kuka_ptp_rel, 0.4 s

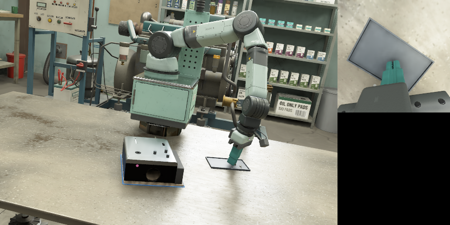R joints -76 66 -29 97 42 42 141, 262 333 20, -10 -18 -98, -89 46 1, 2. Camera 1536 284 501, -95 -16 -26, -20 97 14

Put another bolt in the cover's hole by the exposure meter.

PTP_REL {A1 0.07, A2 0.26, A3 0.11, A4 -0.14, A5 0.11, A6 -0.14, A7 -0.03}
GRIP(0.3)
